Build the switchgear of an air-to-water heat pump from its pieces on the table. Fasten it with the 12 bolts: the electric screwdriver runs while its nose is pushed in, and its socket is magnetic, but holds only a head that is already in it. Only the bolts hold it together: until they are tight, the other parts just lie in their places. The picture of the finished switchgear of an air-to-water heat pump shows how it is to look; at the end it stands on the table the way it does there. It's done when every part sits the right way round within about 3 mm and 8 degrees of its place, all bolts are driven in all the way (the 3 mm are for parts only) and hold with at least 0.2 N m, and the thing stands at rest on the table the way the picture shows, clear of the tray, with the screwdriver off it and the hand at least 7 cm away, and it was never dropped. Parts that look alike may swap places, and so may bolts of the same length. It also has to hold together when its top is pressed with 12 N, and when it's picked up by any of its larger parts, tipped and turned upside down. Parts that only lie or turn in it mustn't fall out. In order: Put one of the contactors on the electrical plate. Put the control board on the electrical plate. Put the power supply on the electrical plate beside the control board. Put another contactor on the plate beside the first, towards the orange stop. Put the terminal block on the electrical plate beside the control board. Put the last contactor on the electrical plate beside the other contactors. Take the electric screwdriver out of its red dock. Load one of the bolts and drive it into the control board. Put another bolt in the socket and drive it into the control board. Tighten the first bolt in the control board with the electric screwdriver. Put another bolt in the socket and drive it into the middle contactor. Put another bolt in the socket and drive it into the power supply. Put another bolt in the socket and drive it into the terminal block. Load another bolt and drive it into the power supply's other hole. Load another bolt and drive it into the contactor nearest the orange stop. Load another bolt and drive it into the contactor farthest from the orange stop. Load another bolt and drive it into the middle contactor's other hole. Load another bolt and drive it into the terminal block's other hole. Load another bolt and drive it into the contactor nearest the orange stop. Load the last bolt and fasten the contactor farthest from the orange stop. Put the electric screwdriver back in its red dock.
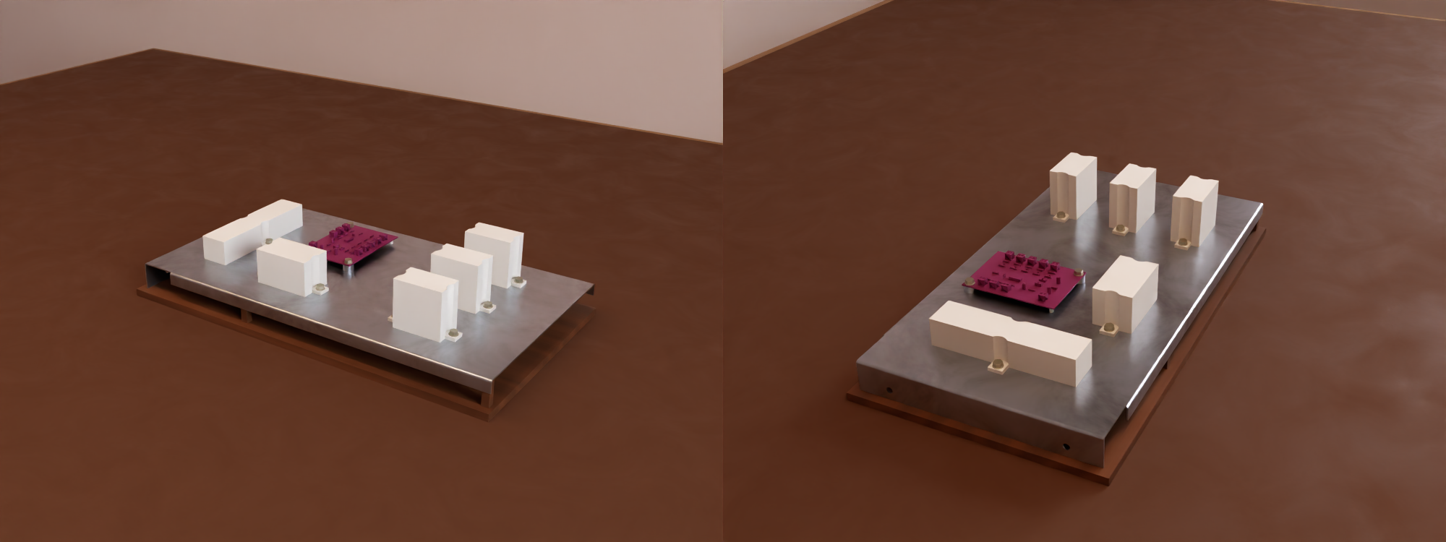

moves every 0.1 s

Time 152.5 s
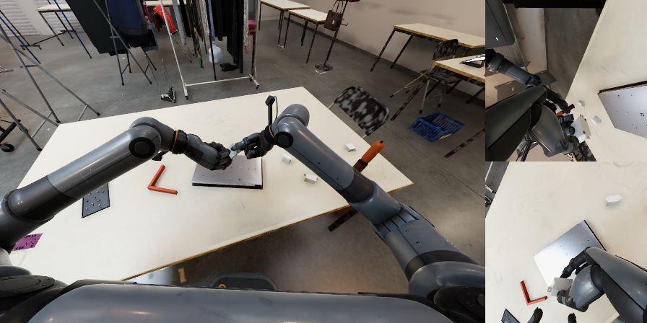C551 R497600351407536490530587539008t516529624i525562625m506545564r486542556e593596280 L483595341548548573429474565029t517484623i526423625m506456575r487460566e382577262

hold
hold
hold
hold
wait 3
Rt502513496
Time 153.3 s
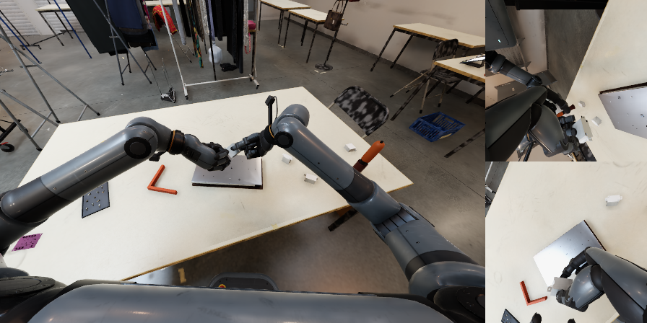C551 R497600351407536490530587539008t517529624i525562625m506545564r486542556e593596280 L483594340549549573429474565029t517484623i526423625m506456575r487460566e381576261

hold
hold
Rt503512497
hold
hold
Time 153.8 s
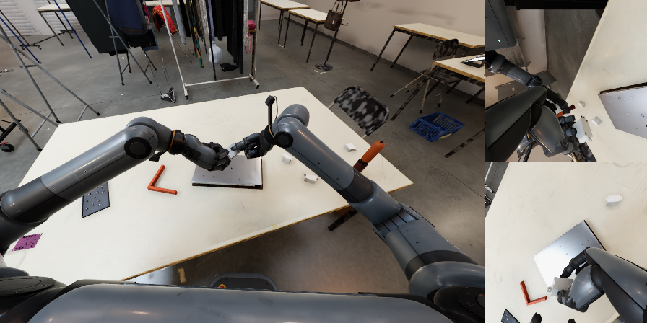C551 R497600351407536490530587539008t516529623i525562625m506545564r486542556e593596280 L483594340549549573429474565029t517484623i526423625m506456575r487460566e381576261

hold
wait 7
Rt504513497
hold
hold
hold
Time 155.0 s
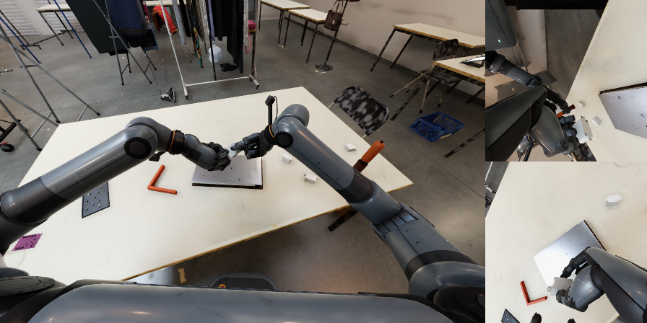C551 R497600351407536490530587539008t517529624i525562625m506545564r486542556e593596280 L483594340549549573429474565029t517484623i526423625m506456575r487460566e381576261

hold
hold
Rt502513496
hold
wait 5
Rt504513497
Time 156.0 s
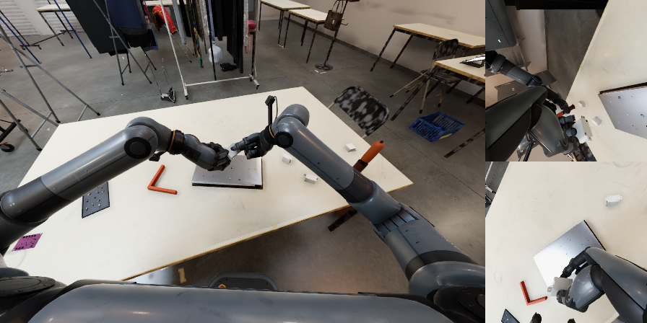C551 R497600351407536490530587539008t516529623i525562625m506545564r486542556e593596280 L483594340549549573429474565029t517484623i526423625m506456575r487460566e381576261

hold
hold
hold
hold
Rt502513496
hold
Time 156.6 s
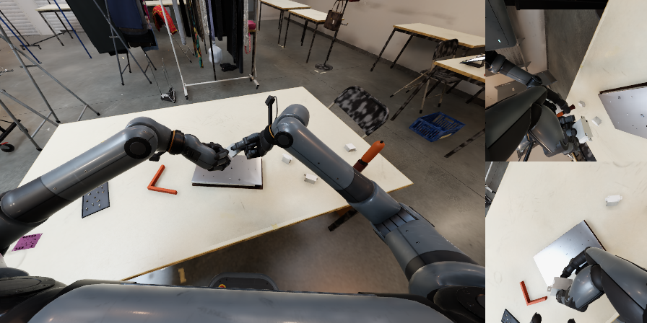C551 R497600351407536490530587539008t517529624i525562625m506545564r486542556e593596280 L483594340549549573429474565029t517484623i526423625m506456575r487460566e381576261

hold
hold
hold
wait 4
Rt504513497
hold
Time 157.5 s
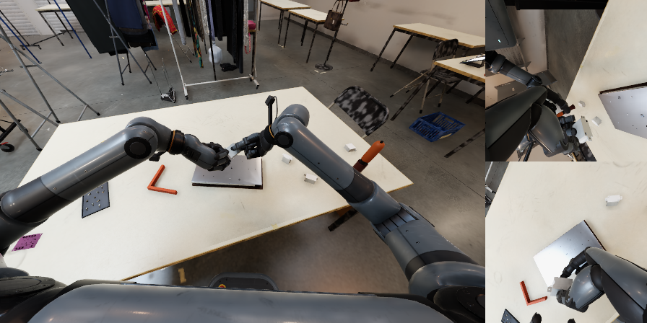C551 R497600351407536490530587539008t517529623i525562625m506545564r486542556e593596280 L483594340549549573429474565029t517484623i526423625m506456575r487460566e381576261

Ri499488496
hold
R498501501501499498500 L497501500498498500500
R494503503503497496500t502513497 L492503501496496499500
R488507506507495492500 L483506501493493497500
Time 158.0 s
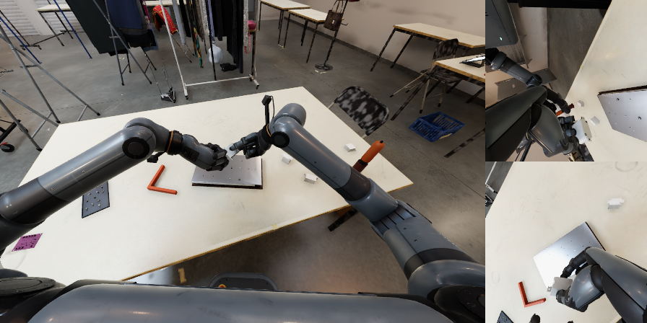C551 R495601352409541489532584543008t517529624i525562625m506545564r486542556e592596282 L480595341546551573426477563029t517484623i526423625m506456575r487460566e381576260

R481513508510493488500 L473509501489489495500
R475515511513490484500t503513496 L464511502485484493500
R471517515516489481500 L458511505482482492500
R470518516517489480500 L454512506481481492500e493491473
R470520514517488480500 L454513505481480492500
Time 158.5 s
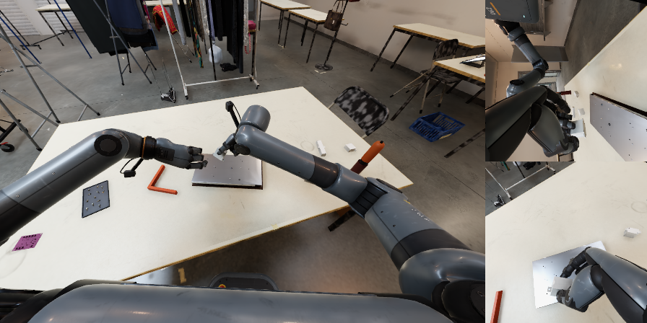C551 R480610358430570487544556570008t517529623i525562625m506545564r486542556e581590293 L457603342532567567408505539029t517484623i526423625m506456575r487460566e377573246

R471520513517488480500 L455514504481480492500
R471518513517488480500 L456514506480480492500
R471519515517488481500 L455514507480479492500e498495487
R473522516517489481500e466486512 L455513508481480492500
R480526512514491485500 L455513508481480492500
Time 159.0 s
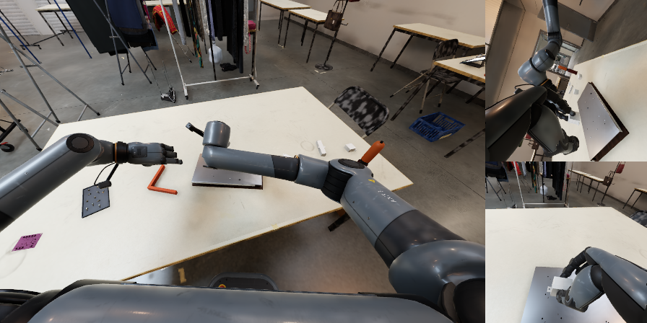C551 R465623365462592500539516591008t517529623i525562625m506545564r486542556e562582302 L432613343523584549404528496029t517484623i526423625m506456575r487460566e376571236

R486529506509494491500 L456514508481480492500e498493497
R493529502505497496500 L457515508480480492500
R498524500 L456514508480480492500
R501519499 L459513507482481492500e499493504
R500515499 L464512506485483493500
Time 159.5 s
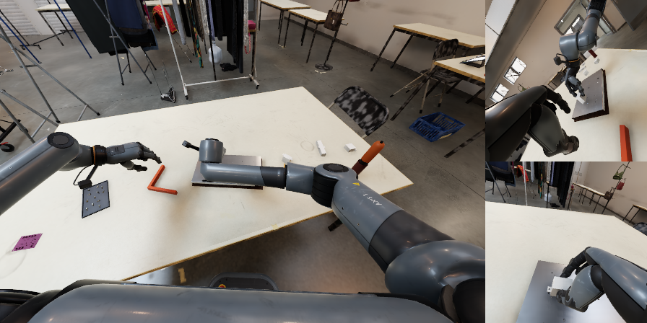C551 R462636365467594505536508593008t517529623i525562625m506545564r486542556e556585301 L408622345524594524419533452029t517484623i526423625m506456575r487460566e375568237

R500509500 L472508504488488496500
L480506502492492497500
L489503501496495499500
hold
hold
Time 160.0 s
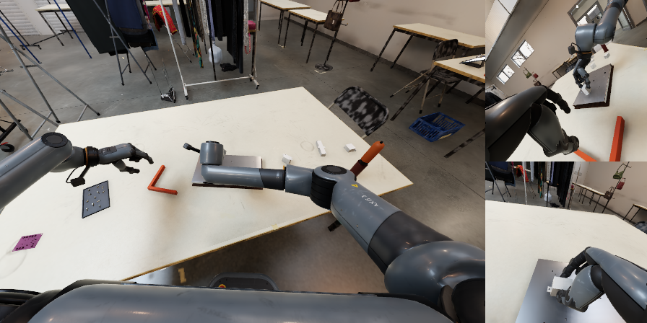C551 R462638366467594505536508593008t517529623i525562625m506545564r486542556e555586301 L401624345525595517426530440029t517484623i526423625m506456575r487460566e375567238

L501499500500500500500
hold
L500500500
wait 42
R500501500500500499500
R500503499501499499500
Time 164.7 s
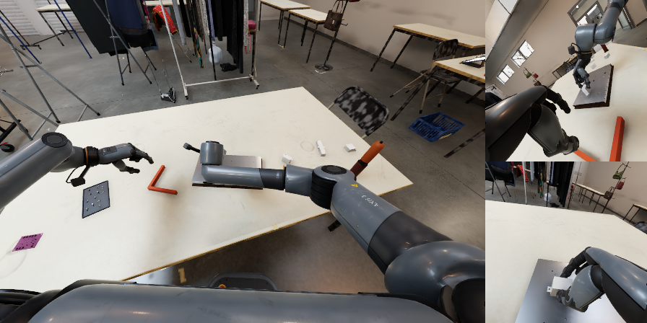C551 R462638366468594505536508593008t517529623i525562625m506545564r486542556e555586301 L401624345525595517426530440029t517484623i526423625m506456575r487460566e375567238

R499504499502498499500
R499505499
R500504499
R500503500
Ri499488496
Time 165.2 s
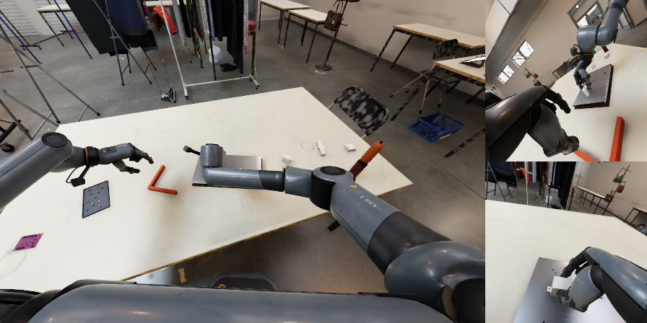C551 R462639366468595506535505594007t517530623i525562625m506545564r486542556e555586301 L401624345525595517426530440029t517484623i526423625m506456575r487460566e375567238

R499503499
R500502498
hold
R501502499t502512497
hold
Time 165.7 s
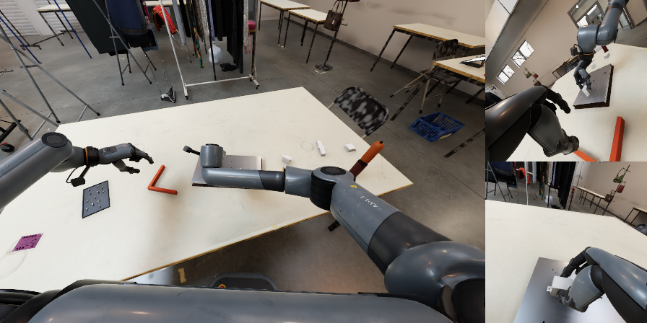C551 R462639365468595506535506594007t517530623i525562625m506545564r486542556e555586300 L401624345525595517426530440029t517484623i526423625m506456575r487460566e375567238

R500502500
Rt503512497
hold
Ri499487496
hold
Ri499488496
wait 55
Rt501507499i499493498
Rt500501500i500499500
Rt500499500i500501500
Rt500499500i500502500
Rt500498500i500502500
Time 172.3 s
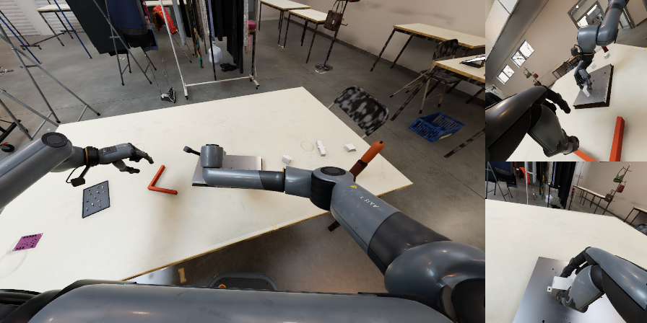C551 R462640365468595506535506594010t516527624i525564625m506545564r486542556e555587300 L401624345525595517426530440029t517484623i526423625m506456575r487460566e375567238

Rt500498500i500502500
R500499500t500496500i500503500
Rt500498500i500504500m500499503r500499503
Rm500500506r500498506
Rm500500506r500498506
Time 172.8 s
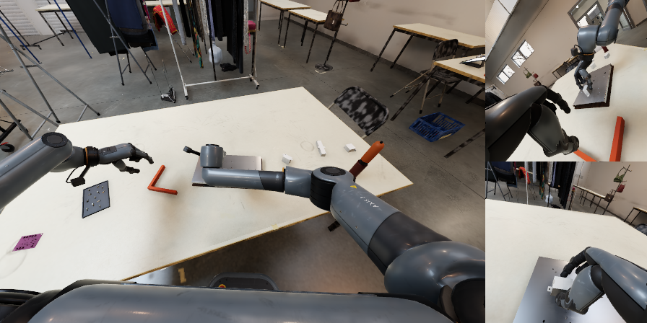C551 R462640365468595506535506594016t516524624i525569625m506545568r487541560e555587300 L401624345525595517426530440029t517484623i526423625m506456575r487460566e375567238

R501497500m500500506r500499506
R502492499m500499505r500500505
R503486499m500499504e507493505
R505479499
R504478499
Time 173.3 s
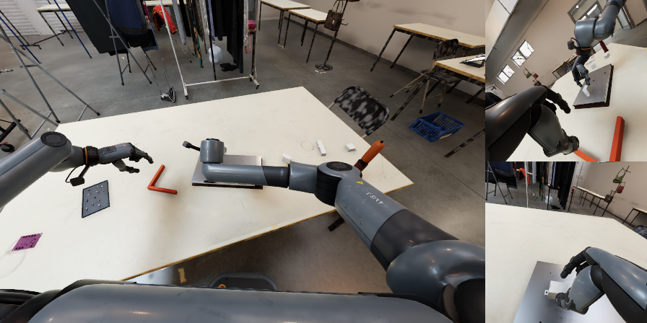C551 R464632365468595506535506594015t516524624i525569625m506543575r487540566e558584302 L401624345525595517426530440029t517484623i526423625m506456575r487460566e375567238

R504482500
R502489500
R501495500
hold
hold
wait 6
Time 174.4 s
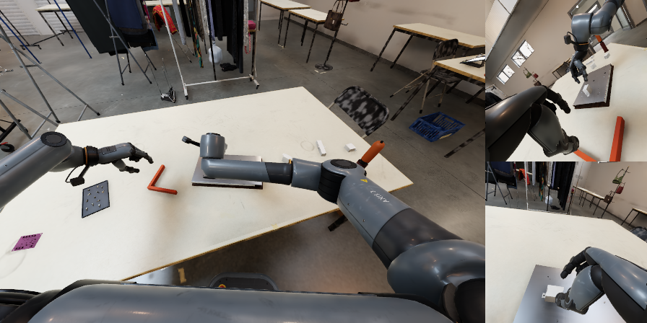C551 R464628365468595506535506594015t516524624i525569625m506543575r487540566e559582303 L401624345525595517426530440029t517484623i526423625m506456575r487460566e375567238

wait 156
R502499500500499500500 L501498500
R505495500499498500500 L505494501
R511488501497498501500 L510488502e498490502
R518480501496496503500 L515481503
R525474502495494504500e530487501 L520473503
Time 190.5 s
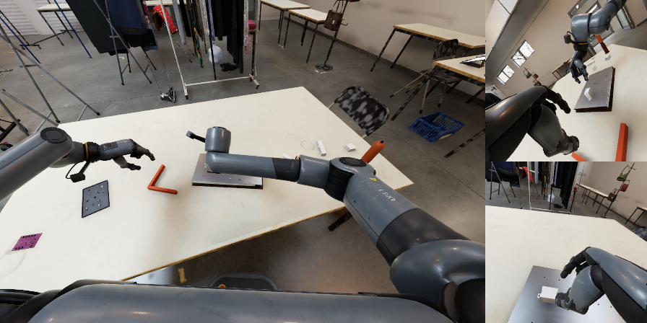C551 R469623365466594501531510595015t516524624i525569625m506544575r487540566e565581303 L405619346525595517426530440029t517484623i526423625m506456575r487460566e375563238

R530467504493493504500 L525466504
R533462506492492505500 L526465505
R535461506492492505500 L523468504
R537460506492491505500 L519473504e499482505
R538460505493491504500 L514481503
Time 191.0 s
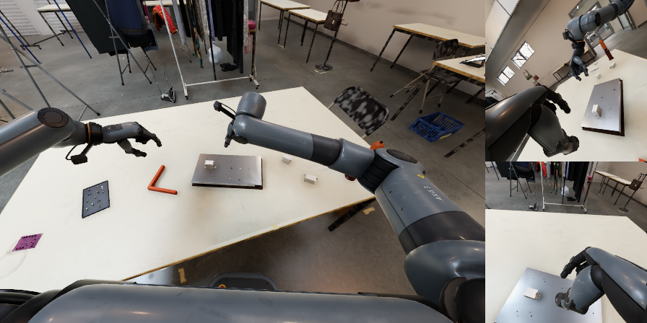C551 R487604367459590484516524596015t516524624i526569625m506544575r487540566e583572302 L417602348525595517426530440029t517484623i526423625m506456575r487460566e373553241

R539461503495491504500 L508489502
R540464501497490505500e530482489
R541468499499490504500 L501499500
R544470497501490504500
R547473495503489504500
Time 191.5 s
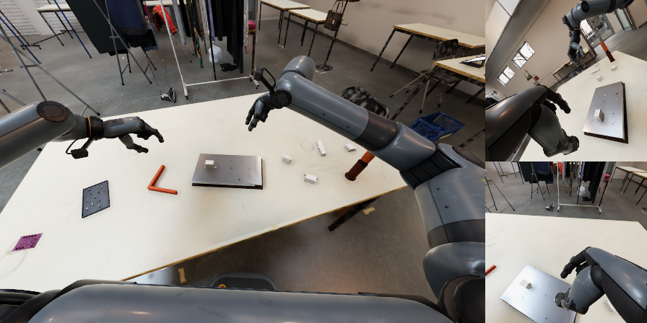C551 R509584367456586473496528596015t516524624i526569625m506544575r487540566e599564295 L419599349525595517426530440029t517484623i526423625m506456575r487460566e374551242

R549479494506488504500
R550484493509488504500
R551488491512488503500
R551492489513488501500
R550497487514488500500
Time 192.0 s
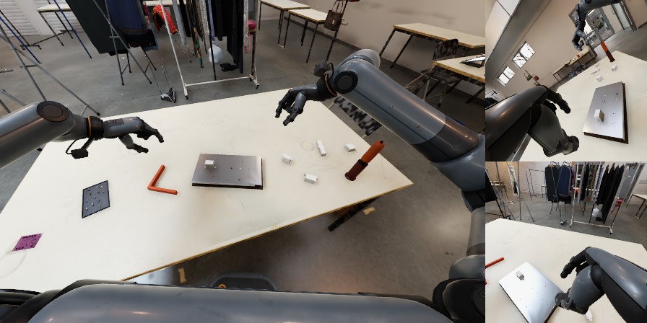C551 R536576361457588480473509596015t516524624i526569625m506544575r487540566e616562278 L419599349525595517426531440029t517484623i526423625m506456575r487460566e373551242

R549501485515487498500e524493458
R548507483516487496500
R546513482517487495500
R544519481517488494500
R542522481518488493500
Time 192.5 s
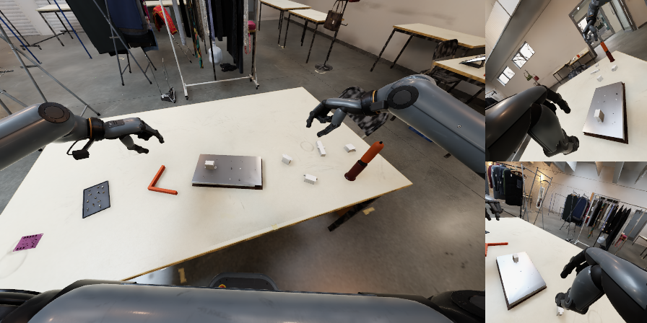C551 R562583352465594500452483586015t516524624i526569625m506544575r487540566e627559254 L419600349525595517426531440029t517484623i526423625m506456575r487460566e373551242

R541524480518488492500
R540523481516488493500
R537520484514490494500
R531516487512492494500
R521511491508494496500
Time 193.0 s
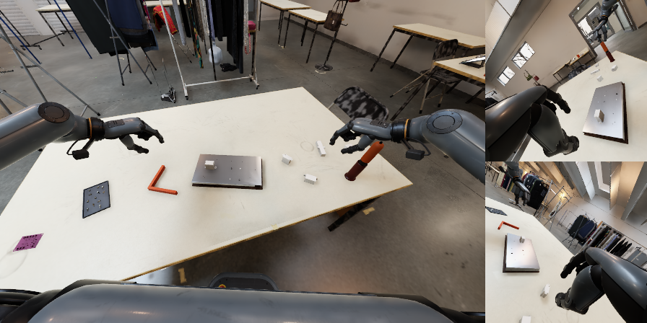C551 R583594342475594523434466567015t516524624i526569625m506544575r487540566e629564235 L419600349525595517426531440029t517484623i526423625m506456575r487460566e373551242

R512506494504496498500e499506492
R505503497
R501501499
hold
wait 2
B500500502
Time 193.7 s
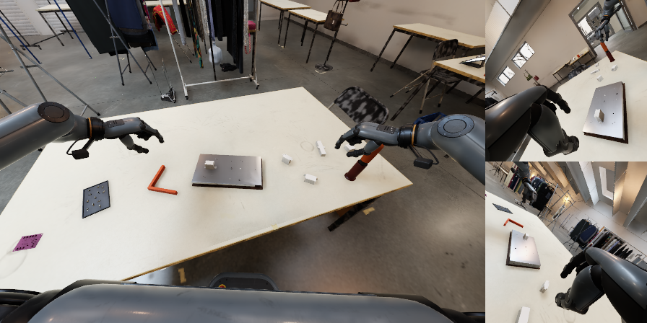C551 R586596341476594525431465563015t516524624i526569625m506544575r487540566e629566233 L419600349525595517426530440029t517484623i526423625m506456575r487460566e373551242

R496500503500499500500 L496500498 B500500512
R487500509500497500500 L486500492500497500500 B500500529
R475499516500495500500 L474501484500494500500 B500500548
R468499519500494499500 L468501479500493500500e501516467 B500500560
R470499516500494499500e496510527 L471501481500494499500 B500500563
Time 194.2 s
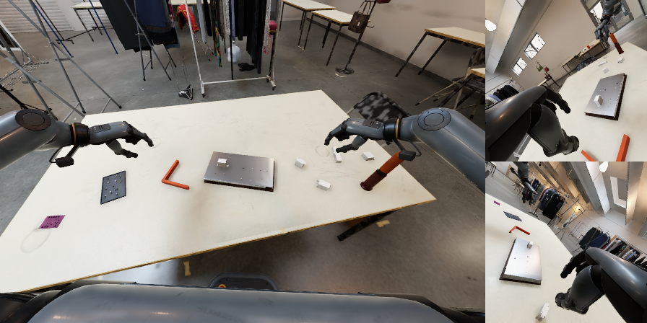C551 R578597347474594523427465558015t516524624i526569625m506544575r487540566e628567242 L410600343524595519430530435029t517484623i526423625m506456575r487459566e373555232

R483499508 L484500489 B500500557
R500500500 L501499499 B500500545
R516499492501503501500 L516497510500503501500 B500500527
R528502485501506501500 L527499517500506501500 B500500509
R532501481500507500500 L531499520500507501500
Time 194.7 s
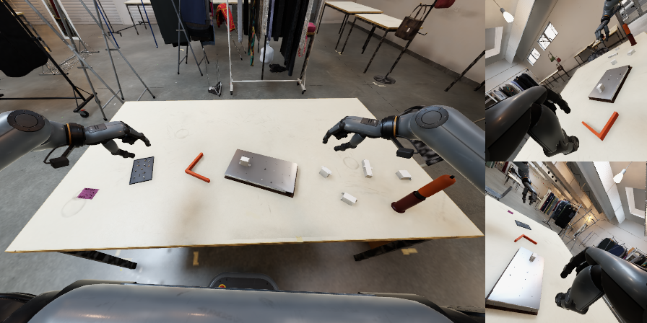C551 R579595345475594524427465559015t516524624i526569625m506544575r487540566e628567240 L412599344525595519430531436029t517484623i526423625m506456575r487459566e374555234

R526501484500505500500 L526500516500505500500e500488527
R514500490500503500500e500498486 L515500509500503500500
L504500503e500496506
hold
hold
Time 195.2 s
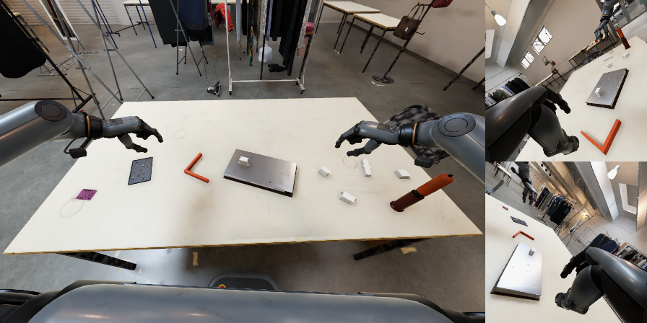C551 R586595341476594526431465563015t516524624i526569625m506544575r487540566e629566233 L419599349525595517426530440029t517484623i526423625m506456575r487459566e374551241

hold
hold
R501500500e500496500 L501500500
L500500500
R499500500e500503500
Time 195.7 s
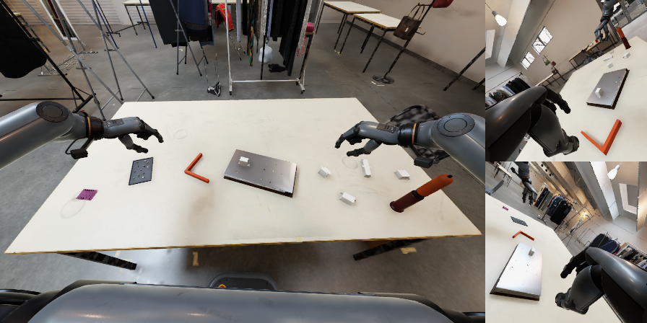C551 R586596341476594525431465563015t516524624i526569625m506544575r487540566e629566233 L419599349525595517426530440029t517484623i526423625m506456575r487459566e373551241

R499505500 L499504500
R500510500e500512500 L500510500e500511500
R500517500e500518500 L500517500e500518500
R500524500e500525500 L500524500e500525500
R500527500e500529500 L500528500e500529500
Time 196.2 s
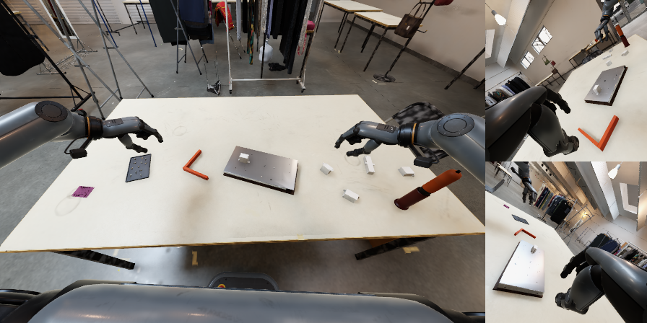C551 R586595341476594525431465563015t516524624i526569625m506544575r487540566e629566233 L419599349525595517426530440029t517484623i526423625m506456575r487459566e373552241

R500531500e500532500 L500531500e500532500
R500532500e501532500 L500532500e500532500
R500531500e502531500 L500530500e500531500
R500528500e503529500 L500527500e500528500
R500523500e504524500 L500523499e500523500
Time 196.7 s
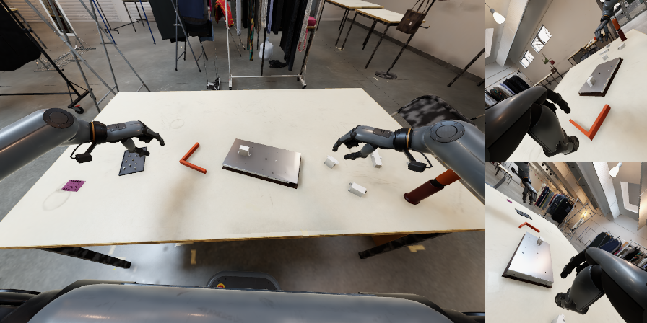C551 R586600341476594525431465563015t516524624i526569625m506544575r487540566e628570233 L419603349525595517426530440029t517484623i526423625m506456575r487459566e374556241

R500516500e504518500 L500517500
R500509499 L500510500
hold
hold
hold
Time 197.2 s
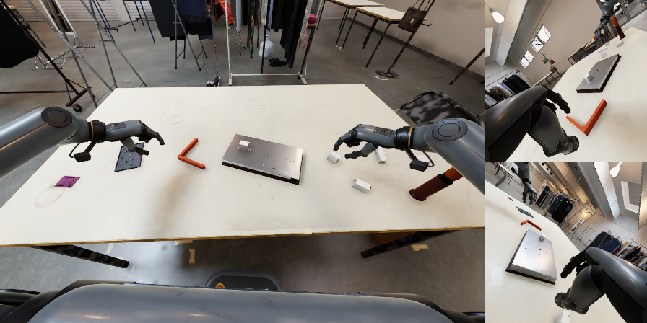C551 R586598341476594525430465563015t516524624i526569625m506544575r487540566e628569233 L419602349525595517426530440029t517484623i526423625m506456575r487459566e374555241

hold
hold
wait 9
Lt500503501i500495501
Lt500512501i501486501
Lt500522500i502479500
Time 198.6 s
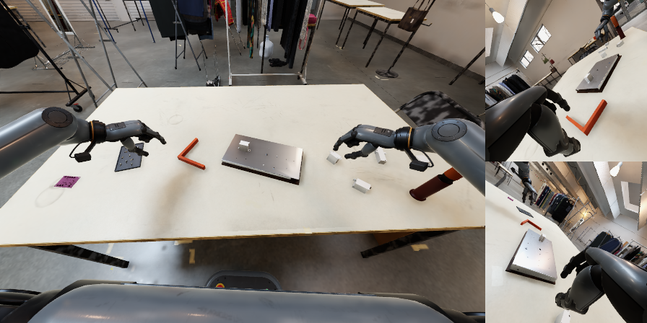C551 R586598341476594525431465563015t516524624i526569625m506544575r487540566e628569233 L419602349525595517426530440042t516492625i527412626m506456575r487459566e374555241

Lt500523498i502479498
Lt500516497i501486497
Lt501507498
hold
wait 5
L499500500t499491502i499508502
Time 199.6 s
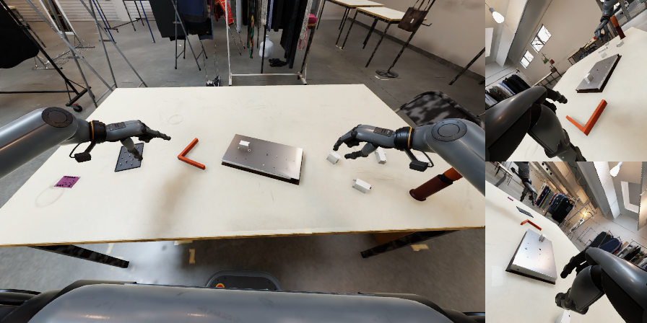C551 R586598341476594525431465563015t516524624i526569625m506544575r487540566e628569233 L419602349525595517426530440071t517513622i529394623m506456575r487459566e374555241

L493500499499498500500t500485502i499514502
L485500498499496501500t500484497i499515499
L477502496498493501500t500489494i499511495
L468504495497490501500t500490488i499510489
L459504493496488502500t500489487i499511486e500493484
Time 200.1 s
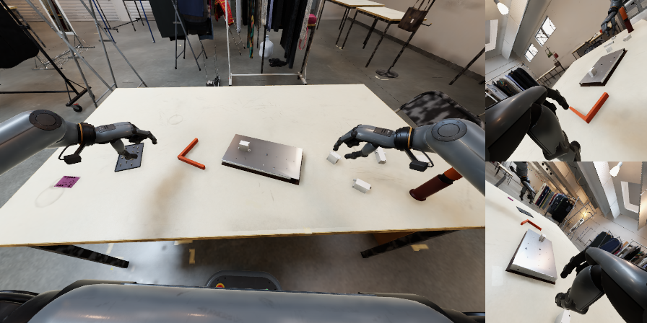C551 R586598341476594525431465563015t516524624i526569625m506544575r487540566e628569233 L409603347522596517432528432039t517491617i527416619m506456575r487459566e373554237

L452504491495486503500t500495499i500504500
L449505490495485503500t501488498i499511498m500500497r500500498
L449507490495485502500t502479494i499520492r500500497
L451506491494486502500t502475489i498525486m500500497r500500497e501496489
Re501503500 L451505491494486503500t502482489i499516487m500500497r500500497
